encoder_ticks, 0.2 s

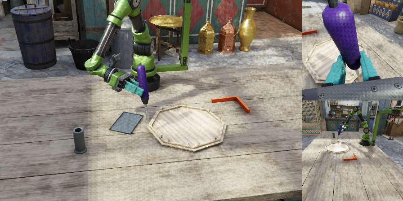R joints 25 28 -19 117 -71 -107 -127, 383 -61 935, 47 82 -32, 88 -41 23, 34. Camera 1481 -205 1527, -86 14 -50, 16 99 1
2328,2368,1837,3382,1236,827,605,34

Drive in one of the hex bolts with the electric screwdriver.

2326,2386,1842,3384,1238,822,583,0
